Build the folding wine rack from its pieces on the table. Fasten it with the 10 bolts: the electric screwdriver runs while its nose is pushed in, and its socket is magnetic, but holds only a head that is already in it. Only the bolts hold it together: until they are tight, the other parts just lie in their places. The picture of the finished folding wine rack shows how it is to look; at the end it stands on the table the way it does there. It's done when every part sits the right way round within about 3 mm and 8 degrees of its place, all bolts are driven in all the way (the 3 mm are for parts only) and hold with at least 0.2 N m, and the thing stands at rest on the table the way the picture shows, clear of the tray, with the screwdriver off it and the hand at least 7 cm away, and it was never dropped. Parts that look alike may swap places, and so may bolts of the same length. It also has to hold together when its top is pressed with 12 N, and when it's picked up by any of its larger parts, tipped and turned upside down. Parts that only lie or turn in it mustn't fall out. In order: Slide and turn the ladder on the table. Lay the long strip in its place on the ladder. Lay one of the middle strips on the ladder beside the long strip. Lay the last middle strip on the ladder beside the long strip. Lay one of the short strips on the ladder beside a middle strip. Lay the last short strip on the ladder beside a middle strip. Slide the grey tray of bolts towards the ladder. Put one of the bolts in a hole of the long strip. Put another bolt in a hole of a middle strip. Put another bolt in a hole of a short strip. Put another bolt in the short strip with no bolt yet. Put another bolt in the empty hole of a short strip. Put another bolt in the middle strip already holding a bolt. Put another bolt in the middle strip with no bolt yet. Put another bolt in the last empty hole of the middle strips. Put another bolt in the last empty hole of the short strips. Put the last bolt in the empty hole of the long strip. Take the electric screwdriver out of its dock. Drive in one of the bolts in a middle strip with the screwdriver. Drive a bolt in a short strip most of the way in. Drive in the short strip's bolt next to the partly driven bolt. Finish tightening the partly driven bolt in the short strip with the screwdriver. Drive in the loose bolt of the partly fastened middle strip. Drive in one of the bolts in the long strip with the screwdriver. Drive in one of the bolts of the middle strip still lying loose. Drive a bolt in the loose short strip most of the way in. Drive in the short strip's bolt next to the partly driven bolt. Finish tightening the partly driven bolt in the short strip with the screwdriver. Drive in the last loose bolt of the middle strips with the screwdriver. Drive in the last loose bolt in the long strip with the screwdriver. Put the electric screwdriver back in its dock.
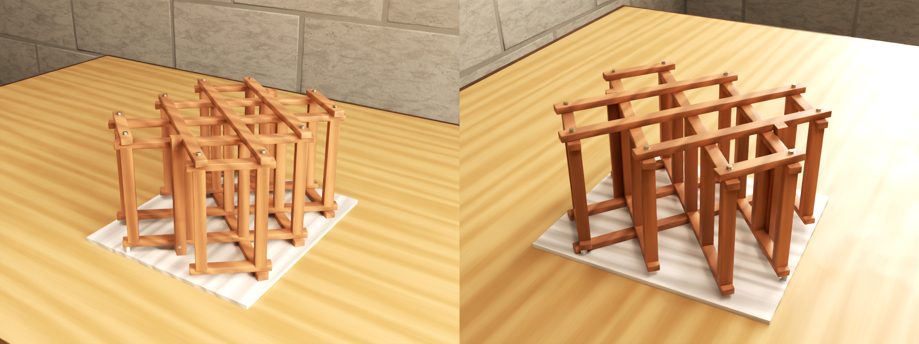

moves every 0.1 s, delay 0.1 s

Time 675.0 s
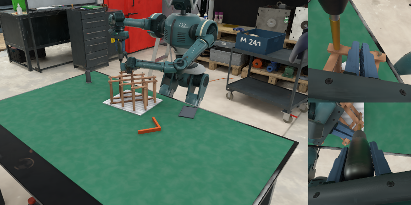C527 R442628697500600500407500537034e423592768 L449664701476552582596501528004e537640652

L500506500
hold
hold
hold
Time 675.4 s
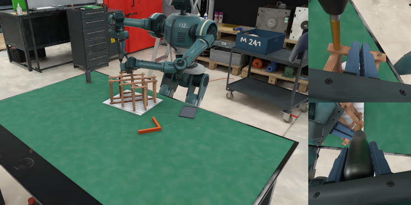C527 R442628697500600500407500537034e423592768 L449664701476552582596501528004e537640652

hold
hold
hold
hold
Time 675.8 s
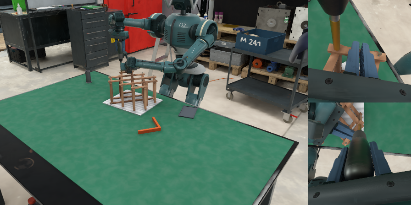C527 R442628697500600500407500537034e423592768 L449664701476552582596501528004e537640652

hold
R499501500
R499499500
R499497500
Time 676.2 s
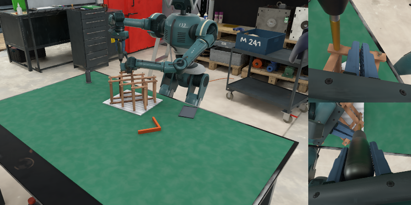C527 R442628697500600500407500537034e423591768 L449664701476552582596501528004e537640652

R499494500
R499487500
R500483501e502490500 L501507500
R503487504
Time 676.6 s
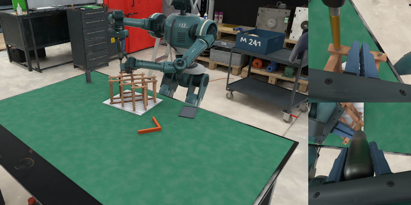C527 R441624697500600500407500537034e424589768 L449664701476552582596501528004e537641652

R506490507 L501506500
R511490512
R518490515
R524494510
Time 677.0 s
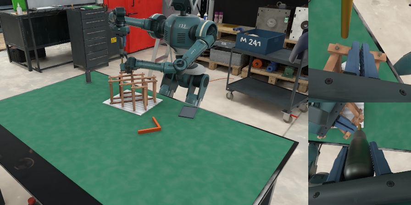C527 R445620701500600500407500537034e424587770 L449664701476552582596501528004e537641652

R527499504
R527506498
R524511494
R518511494
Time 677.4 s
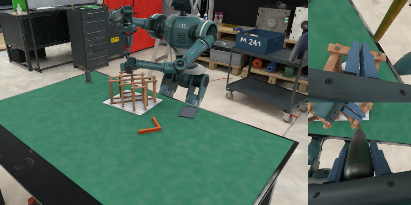C527 R456620703500600500407500537034e424587768 L449664701476552582596501528004e537641652

R512507496
R505503498
hold
hold
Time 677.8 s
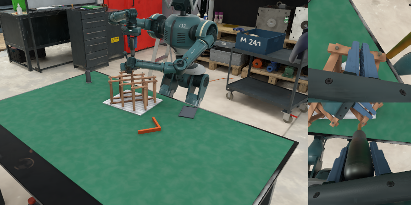C527 R462623701500600500407500537034e424587764 L449664701476552582596501528004e537641652

hold
hold
hold
hold
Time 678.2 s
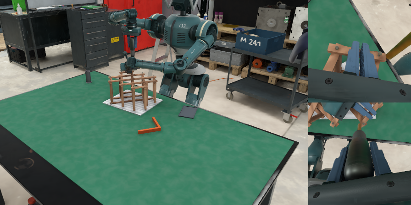C527 R462623701500600500407500537034e424587764 L449664701476552582596501528004e537641652

hold
hold
hold
R500500500
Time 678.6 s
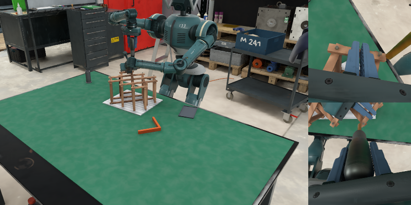C527 R462623701500600500407500537034e424587764 L449664701476552582596501528004e537641652

hold
hold
hold
hold
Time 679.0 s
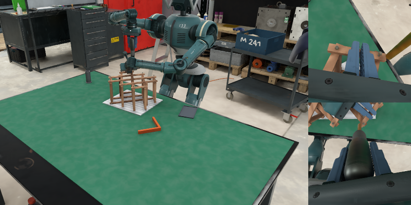C527 R462623701500600500407500537034e424587764 L449664701476552582596501528004e537641652

hold
hold
hold
hold
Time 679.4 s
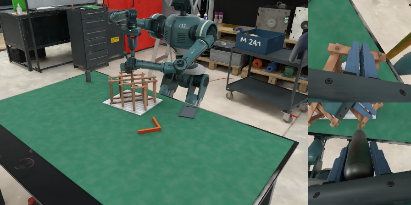C527 R462624701500600500407500537034e424587764 L449664701476552582596501528004e537641652

hold
hold
hold
hold
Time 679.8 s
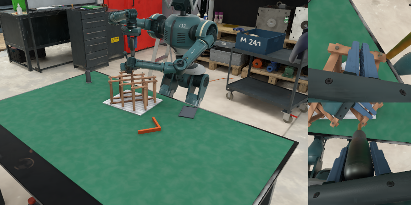C527 R462624701500600500407500537034e424587764 L449664701476552582596501528004e537641652

hold
hold
hold
hold
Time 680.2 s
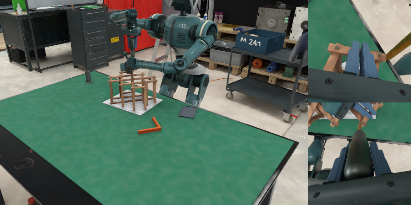C527 R462624701500600500407500537034e424587764 L449664701476552582596501528004e537641652

hold
hold
hold
hold
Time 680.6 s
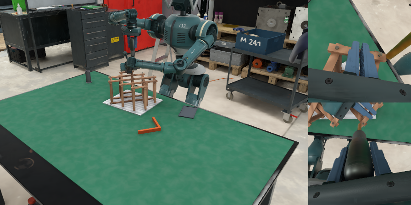C527 R462624701500600500407500537034e424587764 L449664701476552582596501528004e537641652

hold
hold
hold
hold
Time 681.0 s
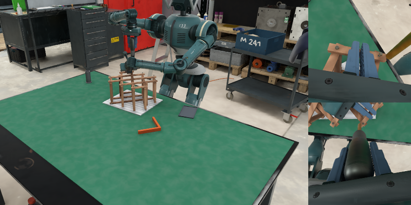C527 R462624701500600500407500537034e424587764 L449664701476552582596501528004e537641652

hold
hold
hold
hold
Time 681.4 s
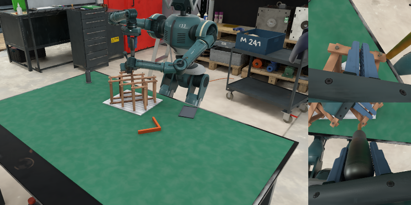C527 R462624701500600500407500537034e424587764 L449664701476552582596501528004e537641652

hold
hold
hold
hold
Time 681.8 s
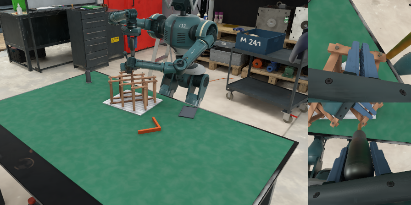C527 R462624701500600500407500537034e424587764 L449664701476552582596501528004e537641652

hold
hold
hold
hold
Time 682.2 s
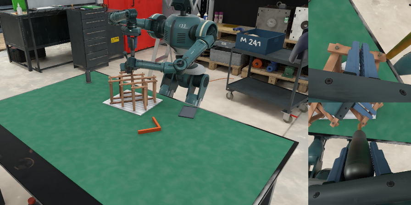C527 R462624701500600500407500537034e424587764 L449664701476552582596501528004e537641652

hold
hold
hold
hold
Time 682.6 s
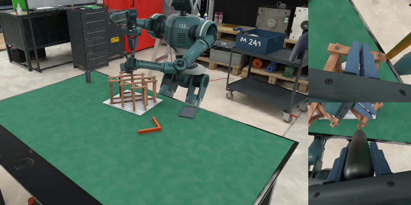C527 R462624701500600500407500537034e424587764 L449664701476552582596501528004e537641652

hold
hold
hold
hold
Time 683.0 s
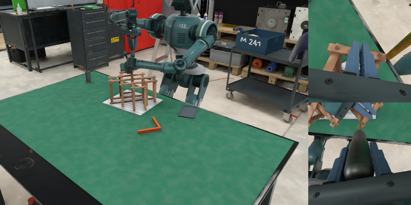C527 R462624701500600500407500537034e424587764 L449664701476552582596501528004e537641652

hold
hold
hold
hold
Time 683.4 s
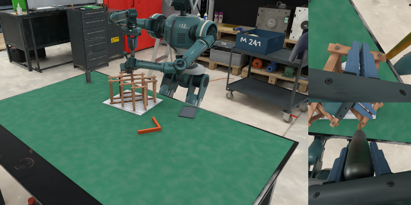C527 R462624701500600500407500537034e424587764 L449664701476552582596501528004e537641652

hold
hold
hold
hold
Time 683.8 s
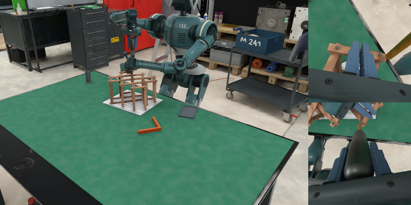C527 R462624701500600500407500537034e424587764 L449664701476552582596501528004e537641652

hold
hold
hold
hold
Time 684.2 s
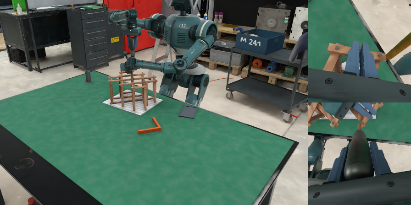C527 R462624701500600500407500537034e424587764 L449664701476552582596501528004e537641652

hold
hold
hold
hold
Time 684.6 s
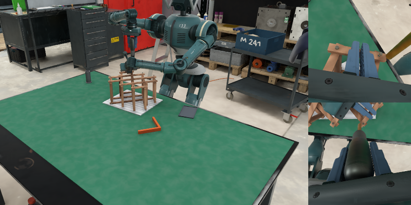C527 R462624701500600500407500537034e424587764 L449664701476552582596501528004e537641652

hold
hold
hold
hold
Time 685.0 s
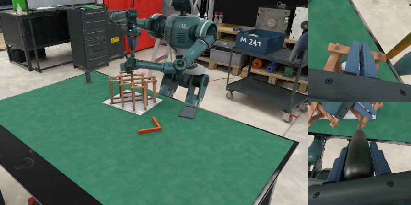C527 R462624701500600500407500537034e424587764 L449664701476552582596501528004e537641652

hold
hold
hold
hold
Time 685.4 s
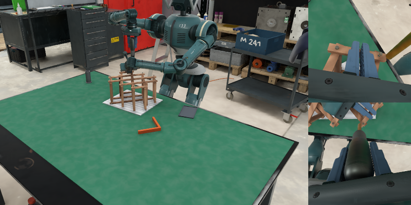C527 R462624701500600500407500537034e424587764 L449664701476552582596501528004e537641652

hold
hold
hold
hold
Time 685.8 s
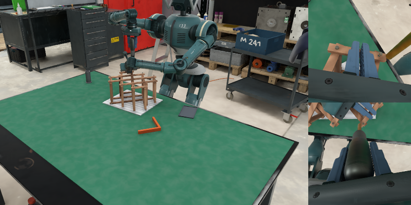C527 R462624701500600500407500537034e424587764 L449664701476552582596501528004e537641652

R498500500
R497500501
R496501502
R495501502
